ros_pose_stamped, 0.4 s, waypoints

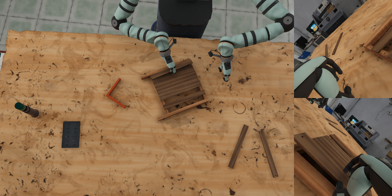R 456 -68 39, 15 14 -98, 90 38 19, 12, tips 13 22 90, 14 56 91, 6 38 53. L 492 212 86, 4 -1 -100, -93 -37 -3, 21, tips 14 -16 91, 13 -63 92, 5 -36 62. Base. Camera 1000 -195 1466, -25 -1 -97, -5 100 1
right_pose: {position: {x: 0.4559, y: -0.0679, z: 0.0394}, orientation: {x: 0.546, y: 0.832, z: 0.100, w: 0.026}}
right_gripper: {position: 0.0117}
right_thumb: {thumb_x: 0.0135, thumb_y: 0.0224, thumb_z: 0.0901}
right_index: {index_x: 0.0144, index_y: 0.0558, index_z: 0.0910}
right_middle: {middle_x: 0.0055, middle_y: 0.0376, middle_z: 0.0527}
left_pose: {position: {x: 0.4922, y: 0.2116, z: 0.0861}, orientation: {x: -0.828, y: 0.561, z: -0.018, w: 0.006}}
left_gripper: {position: 0.0208}
left_thumb: {thumb_x: 0.0135, thumb_y: -0.0162, thumb_z: 0.0906}
left_index: {index_x: 0.0134, index_y: -0.0629, index_z: 0.0919}
left_middle: {middle_x: 0.0053, middle_y: -0.0364, middle_z: 0.0622}
base: {forward: 0.0000, left: 0.0000, turn_left: 0.000}

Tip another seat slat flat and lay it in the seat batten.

right_pose: {position: {x: 0.4558, y: -0.0678, z: 0.0360}, orientation: {x: 0.556, y: 0.826, z: 0.092, w: 0.026}}
right_gripper: {position: 0.0000}
right_thumb: {thumb_x: 0.0149, thumb_y: 0.0322, thumb_z: 0.0859}
right_index: {index_x: 0.0160, index_y: 0.0446, index_z: 0.0863}
right_middle: {middle_x: 0.0055, middle_y: 0.0375, middle_z: 0.0528}
left_pose: {position: {x: 0.4922, y: 0.2116, z: 0.0862}, orientation: {x: -0.828, y: 0.561, z: -0.018, w: 0.006}}
left_thumb: {thumb_x: 0.0131, thumb_y: -0.0161, thumb_z: 0.0909}
left_index: {index_x: 0.0133, index_y: -0.0631, index_z: 0.0919}
left_middle: {middle_x: 0.0054, middle_y: -0.0364, middle_z: 0.0620}
